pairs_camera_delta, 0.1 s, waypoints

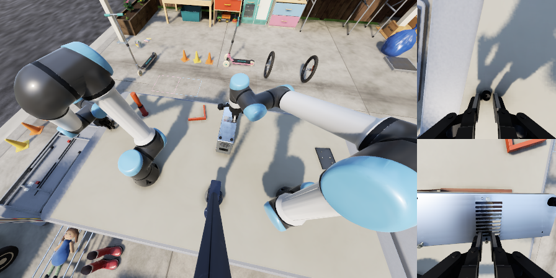R 154 -120 811, 11 38 92, 20 -91 36, 14. L -698 -89 986, 1 49 87, 100 -8 3, 23. Camera 846, 0 -49 -87

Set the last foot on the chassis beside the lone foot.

R: position x=+0 y=+0 z=-1 rotation rx=+0.0 ry=-0.1 rz=+0.0 | L: position x=-1 y=-3 z=+2 grip=+1
